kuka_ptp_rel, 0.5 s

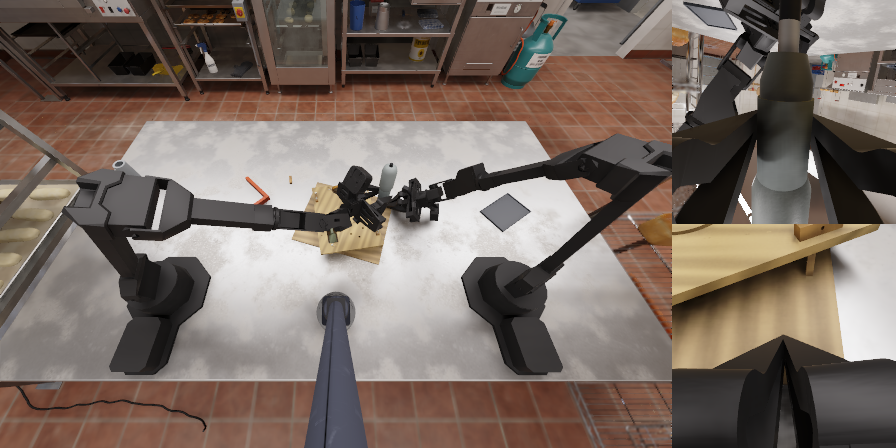R joints 30 13 134 97 34 -133, 343 -179 779, 17 73 -67, 97 -23 -1, 0. L joints 78 25 93 -122 27 -45, 268 -128 945, 56 -80 -22, 81 59 -7, 29. Head 0 60. Camera -93 0 1412, 50 0 -87, 0 -100 0

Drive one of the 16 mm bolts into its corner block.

L: PTP_REL {A1 0.07, A2 -1.38, A3 0.41, A4 -0.41, A5 0.25, A6 0.07}
L: GRIP(19.3)
